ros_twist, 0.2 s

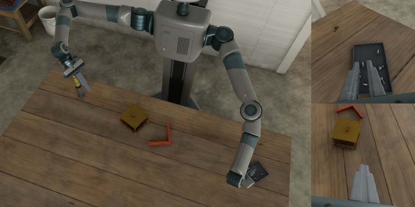R 481 -412 267, 18 56 -81, 95 -30 0, 0. L 560 602 46, -58 44 -68, 61 80 0, 16. Base. Camera 1238 229 1468, -54 -16 -82, -32 95 2

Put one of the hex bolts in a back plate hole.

right_twist: {linear: {x: 0.000, y: 0.000, z: 0.000}, angular: {x: 0.00, y: 0.00, z: 0.00}}
right_gripper: {position: 0.000}
left_twist: {linear: {x: -0.011, y: 0.013, z: -0.027}, angular: {x: 0.00, y: 0.00, z: 0.00}}
left_gripper: {position: 0.016}
cmd_vel: {linear: {x: 0.000, y: 0.000}, angular: {z: 0.00}}
